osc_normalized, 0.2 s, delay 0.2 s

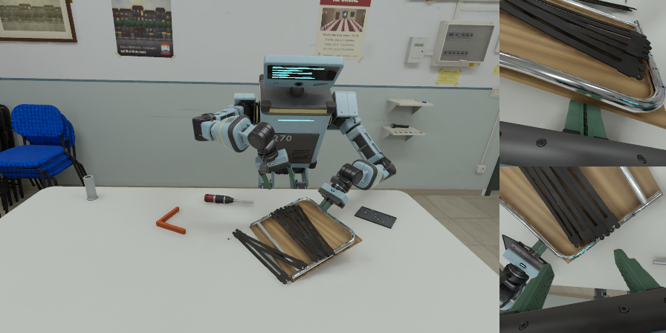R 551 -113 198, -18 39 -90, -13 -92 -37, 82. L 538 45 54, 35 -65 -67, -87 -49 2, 2. Base. Camera 1504 -263 654, -92 3 -38, 3 100 2

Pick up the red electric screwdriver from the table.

[-0.153, -0.201, -0.088, -0.017, 0.083, -0.300, -0.63, 0.000, 0.000, 0.000, 0.000, 0.000, 0.000, 1.00, 0.000, 0.000, 0.000]
